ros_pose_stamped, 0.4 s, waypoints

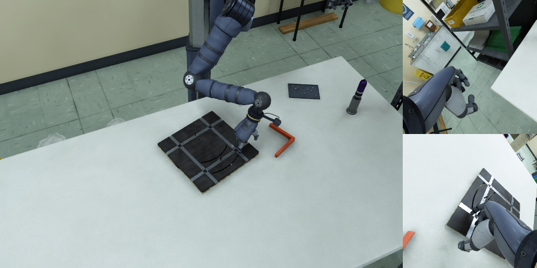R 163 -538 41, 14 15 -98, -67 -71 -20, 52, tips 15 1 124, 15 93 125, 6 44 74, -10 40 66, -21 39 59. L 540 159 275, 1 0 -100, -100 -10 -1, 12, tips 17 -27 106, 17 -67 108, 7 -43 75, -10 -40 66, -22 -39 60. Base. Camera 100 -1607 1369, -8 64 -77, 99 13 0
right_pose: {position: {x: 0.1629, y: -0.5379, z: 0.0406}, orientation: {x: -0.925, y: 0.365, z: -0.036, w: 0.096}}
right_gripper: {position: 0.0522}
right_thumb: {thumb_x: 0.0147, thumb_y: 0.0009, thumb_z: 0.1242}
right_index: {index_x: 0.0146, index_y: 0.0927, index_z: 0.1250}
right_middle: {middle_x: 0.0065, middle_y: 0.0435, middle_z: 0.0743}
right_ring: {ring_x: -0.0096, ring_y: 0.0399, ring_z: 0.0659}
right_little: {little_x: -0.0210, little_y: 0.0387, little_z: 0.0594}
left_pose: {position: {x: 0.5401, y: 0.1592, z: 0.2746}, orientation: {x: -0.741, y: 0.671, z: -0.004, w: 0.003}}
left_gripper: {position: 0.0125}
left_thumb: {thumb_x: 0.0172, thumb_y: -0.0274, thumb_z: 0.1060}
left_index: {index_x: 0.0173, index_y: -0.0665, index_z: 0.1079}
left_middle: {middle_x: 0.0067, middle_y: -0.0431, middle_z: 0.0745}
left_ring: {ring_x: -0.0098, ring_y: -0.0401, ring_z: 0.0662}
left_little: {little_x: -0.0216, little_y: -0.0390, little_z: 0.0600}
base: {forward: 0.0000, left: 0.0000, turn_left: 0.000}

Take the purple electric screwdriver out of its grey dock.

right_pose: {position: {x: 0.1924, y: -0.5292, z: 0.1136}, orientation: {x: -0.954, y: 0.265, z: -0.089, w: 0.113}}
right_thumb: {thumb_x: 0.0157, thumb_y: 0.0012, thumb_z: 0.1243}
right_index: {index_x: 0.0148, index_y: 0.0932, index_z: 0.1251}
right_middle: {middle_x: 0.0065, middle_y: 0.0436, middle_z: 0.0744}
right_ring: {ring_x: -0.0097, ring_y: 0.0400, ring_z: 0.0658}
right_little: {little_x: -0.0216, little_y: 0.0387, little_z: 0.0593}
left_pose: {position: {x: 0.5402, y: 0.1589, z: 0.2746}, orientation: {x: -0.741, y: 0.671, z: -0.004, w: 0.003}}
left_gripper: {position: 0.0126}
left_thumb: {thumb_x: 0.0172, thumb_y: -0.0272, thumb_z: 0.1061}
left_index: {index_x: 0.0174, index_y: -0.0667, index_z: 0.1074}
left_middle: {middle_x: 0.0067, middle_y: -0.0432, middle_z: 0.0746}
left_ring: {ring_x: -0.0099, ring_y: -0.0402, ring_z: 0.0663}
left_little: {little_x: -0.0214, little_y: -0.0390, little_z: 0.0600}
